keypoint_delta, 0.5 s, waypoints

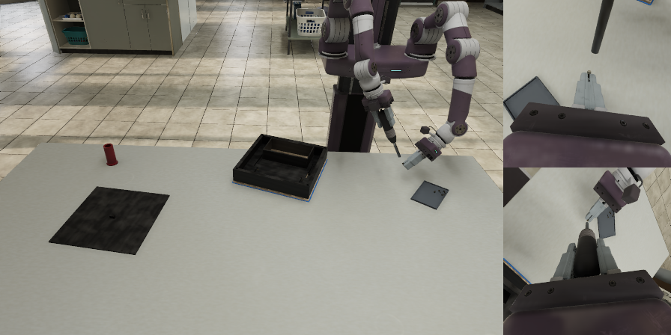R 506 631 1220, 48 87 -12, 70 -46 -55, 35. L 620 806 1196, -70 70 -12, -2 14 99, 2. Base. Camera 877, 0 56 83, 100 0 0

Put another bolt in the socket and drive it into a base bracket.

R500499500506495494493504506 L486480504501500496501502505 B500499500
